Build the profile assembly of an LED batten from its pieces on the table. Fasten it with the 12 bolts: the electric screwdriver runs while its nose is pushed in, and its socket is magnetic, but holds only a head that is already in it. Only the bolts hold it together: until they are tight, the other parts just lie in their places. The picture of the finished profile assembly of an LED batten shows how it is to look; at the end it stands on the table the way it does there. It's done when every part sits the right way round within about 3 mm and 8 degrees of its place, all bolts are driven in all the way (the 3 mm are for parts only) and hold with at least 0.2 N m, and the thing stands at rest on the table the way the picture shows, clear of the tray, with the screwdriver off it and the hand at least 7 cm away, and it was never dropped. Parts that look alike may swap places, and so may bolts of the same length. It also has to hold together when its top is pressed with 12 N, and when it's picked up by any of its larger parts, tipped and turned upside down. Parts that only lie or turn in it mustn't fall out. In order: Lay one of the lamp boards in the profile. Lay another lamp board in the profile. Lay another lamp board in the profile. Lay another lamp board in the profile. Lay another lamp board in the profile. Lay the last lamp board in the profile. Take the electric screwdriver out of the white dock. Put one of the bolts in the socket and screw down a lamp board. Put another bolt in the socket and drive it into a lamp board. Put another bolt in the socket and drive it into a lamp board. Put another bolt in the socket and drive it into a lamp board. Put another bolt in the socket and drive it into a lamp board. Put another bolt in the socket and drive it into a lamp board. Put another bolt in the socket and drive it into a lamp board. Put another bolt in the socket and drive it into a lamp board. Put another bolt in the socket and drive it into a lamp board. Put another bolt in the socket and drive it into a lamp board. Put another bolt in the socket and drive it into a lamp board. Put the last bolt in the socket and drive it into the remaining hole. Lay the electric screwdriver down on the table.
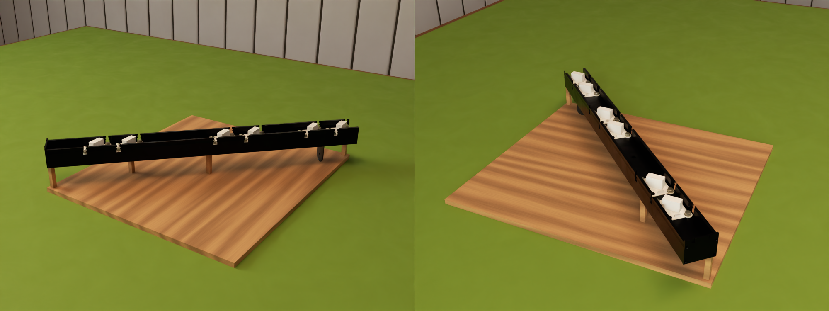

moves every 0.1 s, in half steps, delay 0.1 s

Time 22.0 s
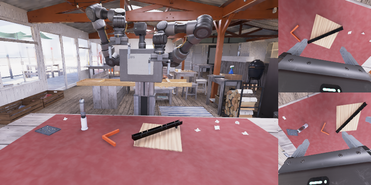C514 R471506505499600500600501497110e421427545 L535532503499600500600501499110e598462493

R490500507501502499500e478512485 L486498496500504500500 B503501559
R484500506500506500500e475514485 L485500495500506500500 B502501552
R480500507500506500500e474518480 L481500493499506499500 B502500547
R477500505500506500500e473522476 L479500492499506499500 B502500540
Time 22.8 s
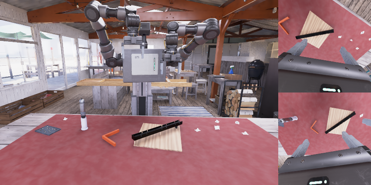C514 R489506498500600500599500516110e426435514 L551532507500600500599500516110e612461512

R473500506500508500500e479524476 L475500490500508500500
R476500506500506500500e482518484 L478498490500506500500
R484500503500504500500 L486500494500504500500
R494500503e495510491 L493500495
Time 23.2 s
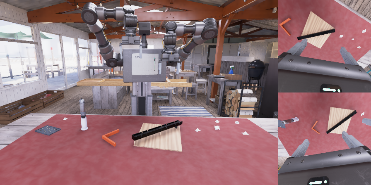C514 R485506499501600500599499512110e422439510 L547532505500600500599500512110e608461510

R499500501e501514483 L499500499
hold
hold
L499500501
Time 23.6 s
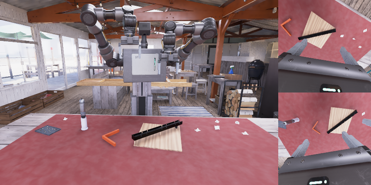C514 R484507499500600500599500512110e422441508 L547532505500600500599500512110e608461510

hold
hold
hold
hold
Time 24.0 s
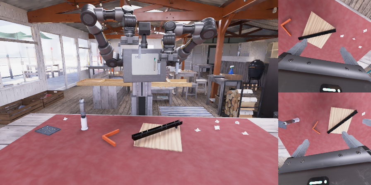C514 R484507499500600500599500512110e422441508 L547532505500600500599500512110e608461510

hold
hold
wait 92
L503504500501494501500
L508514500503482503500e515500508
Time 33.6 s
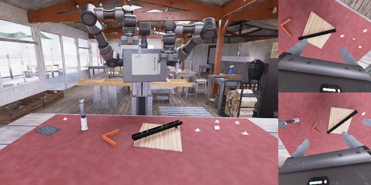C514 R484507499500600500599500512110e422441508 L547532505500600500599500512110e608461510

L514526501505466506493e529496517
L520538501508452509500e538492525
L524546503511442509488e542494529
L527550503514438509500e546506523
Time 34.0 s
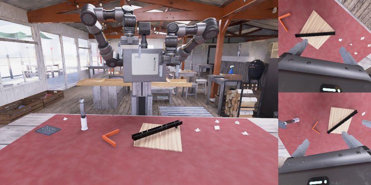C514 R484507499500600500599500511110e422441508 L549538505495600504593503537098e615460514

L528550501515434508496
L527550500515434508500
L527552500518434508495
L528552501519434507500
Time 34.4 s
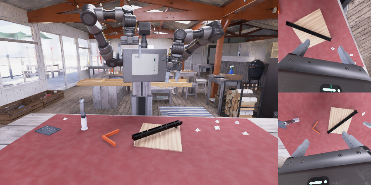C514 R484507499501600500599499512110e422441508 L555548505487599510567501574089e625469515

L527552503521436502495e545552508
L527552503523436501500
L525550501524436503495
L524550500525436501500
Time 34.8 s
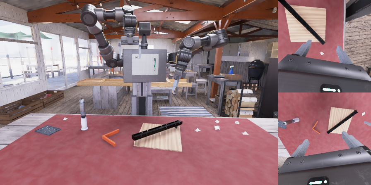C514 R484507499500600500599500512110e422441508 L560559506478596517528489595079e634480517

L525552501526438498495
L527552500527438497500e533546513
L525550501528438499495
L525548501530440497500
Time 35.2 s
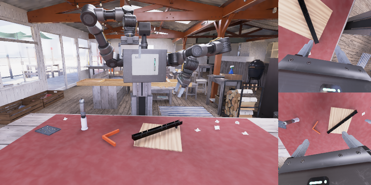C514 R484507499500600500599500512110e422441508 L566569506470592524485471594069e640490519

L527548503531442496496
L525550501533442495500
L525552501534442493495
L527550503536442492500
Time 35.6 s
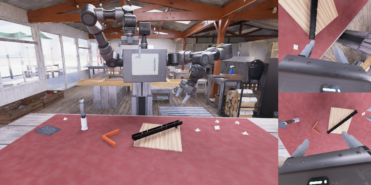C514 R484507499500600500599500512110e422441508 L571580506460587530445451568060e645500522

L527550503537442491495e515538513
L527550500537444491500
L527550500539446489495
L527548500540448488500
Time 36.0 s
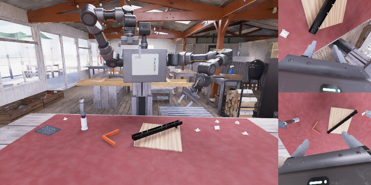C514 R484507499500600500599500512110e422441508 L576589506454581535424443532050e648508524

L525548501542448486495
L527550500542448486500
L528550501545450487495
L528548501545452487500
